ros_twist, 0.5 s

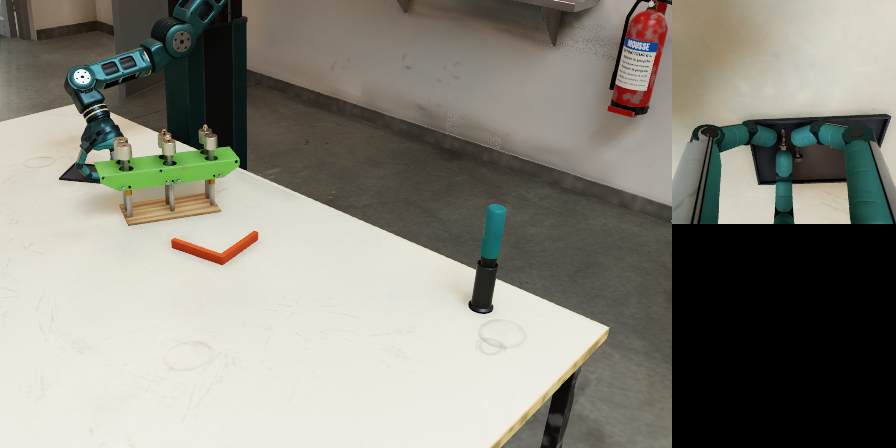R 63 -488 761, 0 0 -100, -100 -3 0, 20, tips 0 -18 136, 16 9 137, -15 9 136. Base. Camera 1596 -1465 1572, -56 69 -46, 76 65 5

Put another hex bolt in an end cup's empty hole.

twist: {linear: {x: 0.000, y: 0.001, z: -0.002}, angular: {x: 0.00, y: 0.00, z: 0.00}}
gripper: {position: 0.010}
thumb: {thumb_x: 0.000, thumb_y: 0.010, thumb_z: 0.000}
index: {index_x: -0.008, index_y: -0.004, index_z: -0.001}
middle: {middle_x: 0.008, middle_y: -0.004, middle_z: 0.000}
cmd_vel: {linear: {x: 0.000, y: 0.000}, angular: {z: 0.000}}
